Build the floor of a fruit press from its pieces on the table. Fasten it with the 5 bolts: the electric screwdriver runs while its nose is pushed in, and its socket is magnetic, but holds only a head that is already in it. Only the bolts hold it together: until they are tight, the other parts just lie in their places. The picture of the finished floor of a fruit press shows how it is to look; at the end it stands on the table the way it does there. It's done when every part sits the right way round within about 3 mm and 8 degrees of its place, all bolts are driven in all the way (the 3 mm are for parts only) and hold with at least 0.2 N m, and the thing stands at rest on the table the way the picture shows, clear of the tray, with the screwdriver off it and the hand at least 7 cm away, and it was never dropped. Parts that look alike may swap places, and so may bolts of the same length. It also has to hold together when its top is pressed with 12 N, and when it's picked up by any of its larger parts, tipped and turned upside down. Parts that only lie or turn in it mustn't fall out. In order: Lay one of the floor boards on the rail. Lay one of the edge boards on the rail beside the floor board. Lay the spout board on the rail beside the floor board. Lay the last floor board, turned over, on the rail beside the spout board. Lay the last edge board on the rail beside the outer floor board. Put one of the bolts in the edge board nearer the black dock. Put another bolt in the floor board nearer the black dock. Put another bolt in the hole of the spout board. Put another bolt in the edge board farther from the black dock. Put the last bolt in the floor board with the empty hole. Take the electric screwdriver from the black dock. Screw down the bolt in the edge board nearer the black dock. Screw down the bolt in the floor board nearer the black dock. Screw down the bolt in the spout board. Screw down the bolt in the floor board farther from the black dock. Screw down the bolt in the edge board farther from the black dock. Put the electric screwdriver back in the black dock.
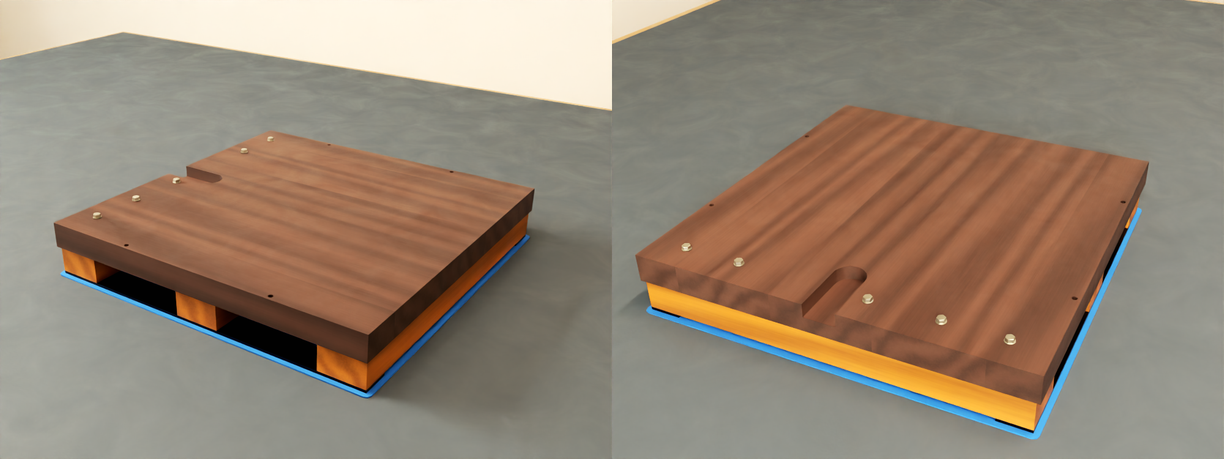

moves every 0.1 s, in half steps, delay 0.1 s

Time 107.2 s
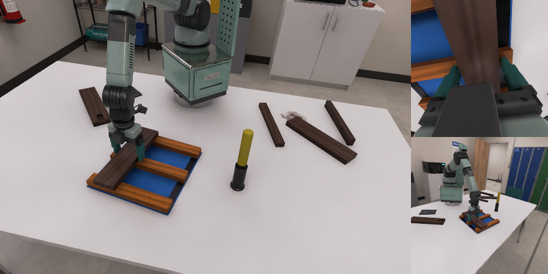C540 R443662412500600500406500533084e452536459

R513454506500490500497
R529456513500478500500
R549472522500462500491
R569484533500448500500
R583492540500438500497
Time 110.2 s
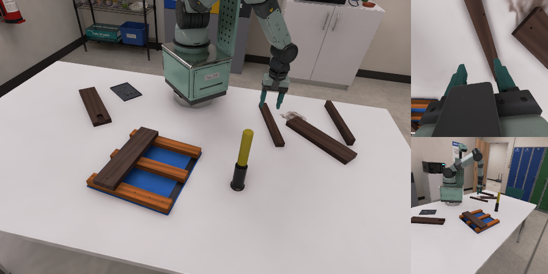C540 R577645475500600500600500497056e525525463

R523498511502482499500
R511500507500492500500
hold
hold
hold
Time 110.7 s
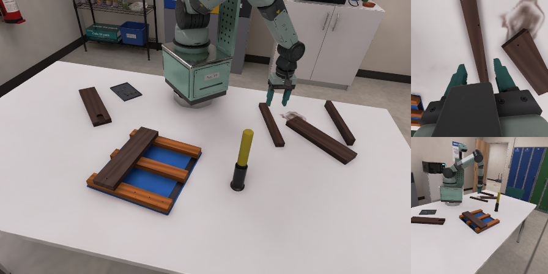C540 R581645477501600500600499508056e527527463

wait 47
R500502500500500500503
R500510500
R499524498500500500495
R497540499e513530487
R497552499500500500488
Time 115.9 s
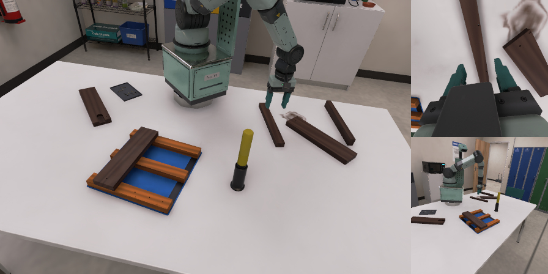C540 R581650477500600500600500508052e529530461

R496560498
R497558499500500500497
R500552500
R502542499
R500528500
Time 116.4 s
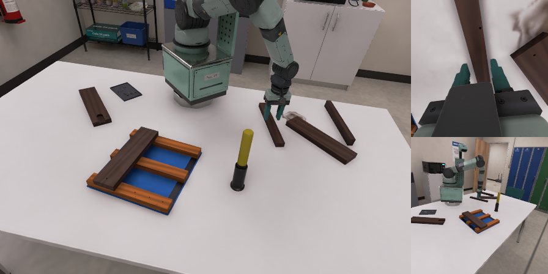C540 R580665477500600500600500508044e535541459

R499516498
R500506500
R500502500500500500503
hold
R500500500500500500478
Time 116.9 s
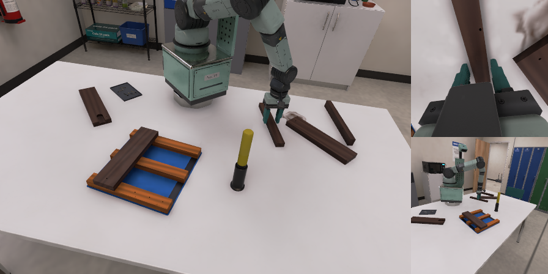C540 R580667477500600500600500508047e536542459

hold
hold
hold
hold
hold
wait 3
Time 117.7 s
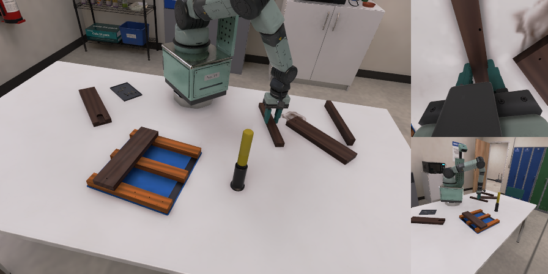C540 R580667477500600500600500508033e536542459

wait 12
R500494500
R500484500
R499464498
R499440498
R493428497503506501500
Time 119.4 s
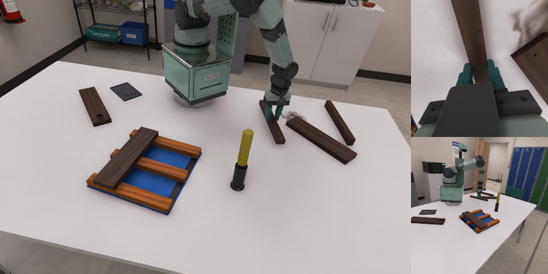C540 R580659477500600500600500508033e533536460

R480430491503514501500
R461448479502528499500
R442474467502544499500
R424492460503556501500
R410500457503564501500
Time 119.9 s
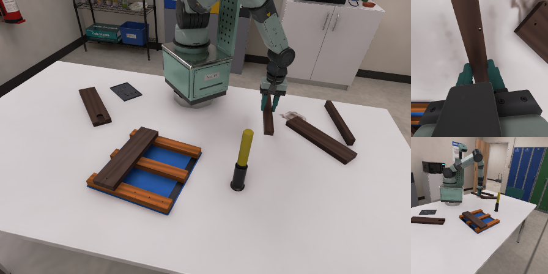C540 R567648470501600502597499475033e518524461

R405500455503566501500
R401500453503568501500
R403500456503568501500
R405498460503570501500
R403496461504570500500
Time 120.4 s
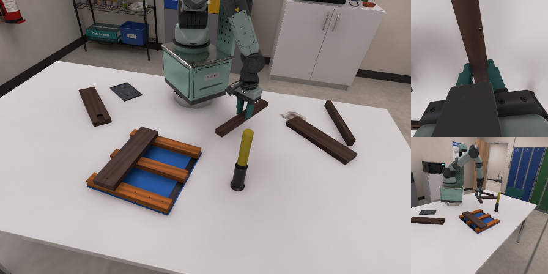C540 R541648458503600503561501421033e502517462

R399498459504570500500
R397498458503572501500
R401498457503572501500
R405498460504570500500
R400498460504572500500
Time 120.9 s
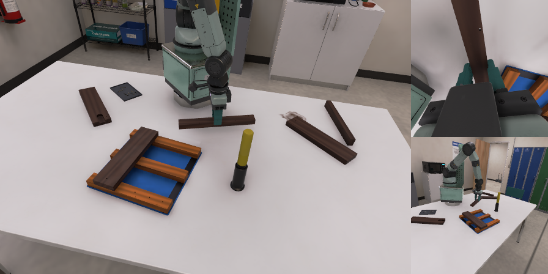C540 R514648446506600504498504400033e482515463

R400498460504572500500
R403498461503568498500
R403498461503566498500
R400498460504566500500
R399498461504566500500
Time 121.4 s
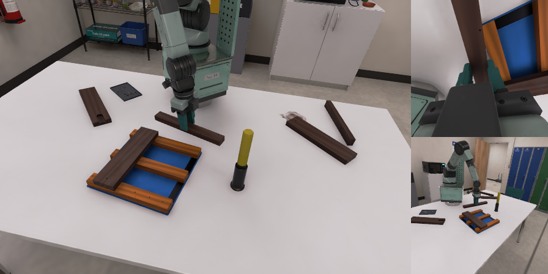C540 R487647435510599503436508423033e462517467

R401498462503566498500
R403498464503564498500
R401500465503560498500
R397500467503560498500
R397500470503560498500
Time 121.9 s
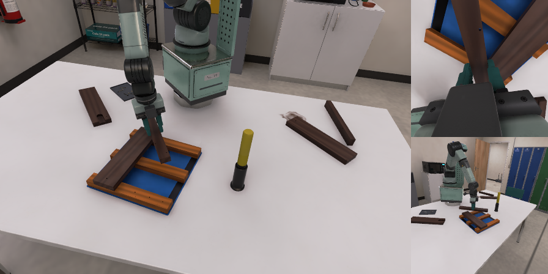C540 R459647425513599500404512475033e447522472

R398500471503558498500
R400504475503554498500
R406508478503550498500
R423514482503542498500
R447524486502530499500
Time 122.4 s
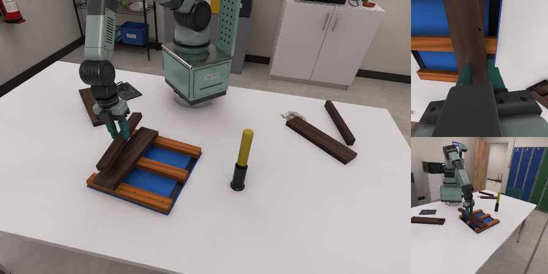C540 R433649418515599497404515524033e437530473

R470538493500518500500
R488542496500510500500
R499534498
R502520499
hold
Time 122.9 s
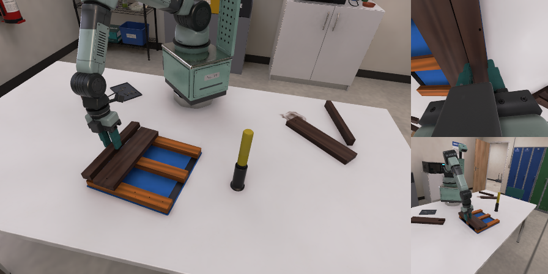C540 R429658417515599496407515533033e435537470

hold
hold
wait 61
R500502500
R502504499498500501500
R503504498
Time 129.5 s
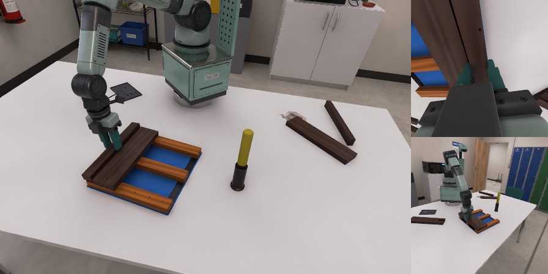C540 R429659417514599496407515533033e435538470

R505504497
R503506498
R502506499
R502506499
hold
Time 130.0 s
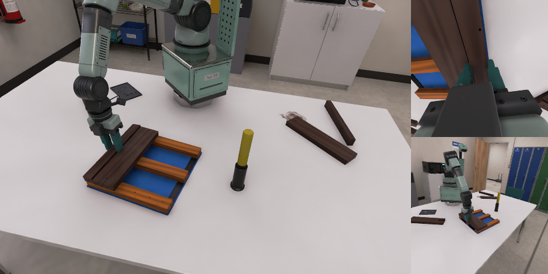C540 R430660416514599495407515533033e435538469

R501502502499500498500
hold
hold
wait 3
R500502500500500500515
R500502500500500500511
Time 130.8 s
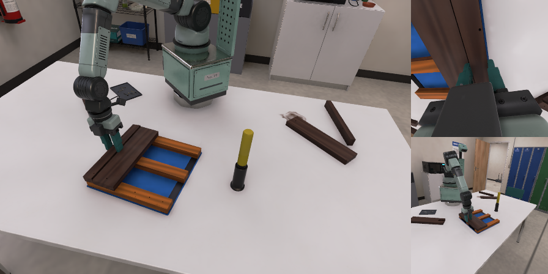C540 R430660416514599495407515533033e435538469

hold
hold
hold
R500500500
hold
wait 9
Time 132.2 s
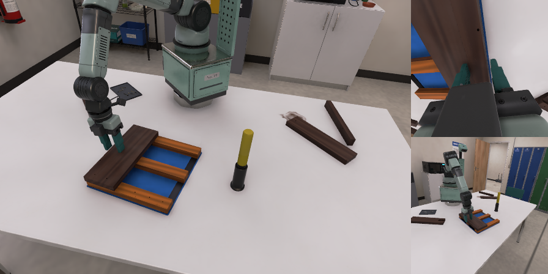C540 R430660416514599495407515533044e435539469

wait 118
R500492500
R500482500500500500503
R495468510498496501500
R485458526499492503510
R472466546498486504500
R458480566496480505509
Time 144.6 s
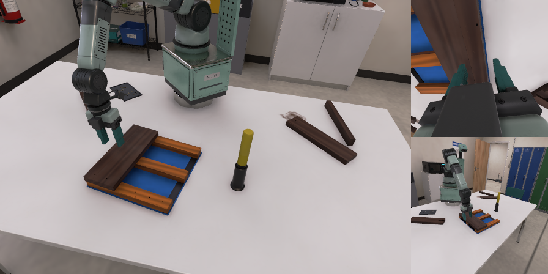C540 R428653420513599495405514528055e434531475

R449488578497474507500
R447490586498472508509
R447492589498472508500
R448492591499472506509
R450492590499472506500e470484570
